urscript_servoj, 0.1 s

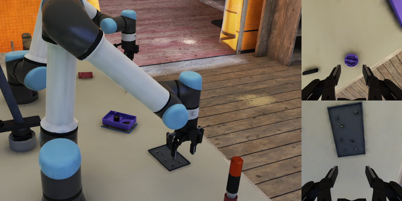R joints -10 5 127 132 90 -100, 505 -363 81, 0 1 -100, 100 0 0, 66. L joints -19 20 110 130 90 -59, 622 469 71, 0 0 -100, 64 76 0, 53. Camera -117 -1371 876, 39 80 -45, 91 -41 4
servoj([-0.1768, 0.0943, 2.2184, 2.3088, 1.5649, -1.7486]) # right
rq_move(57) # right
servoj([-0.3282, 0.3491, 1.9169, 2.2667, 1.5700, -1.0292]) # left
rq_move(96) # left

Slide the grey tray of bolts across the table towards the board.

servoj([-0.1826, 0.1329, 2.2396, 2.3702, 1.5737, -1.8498]) # right
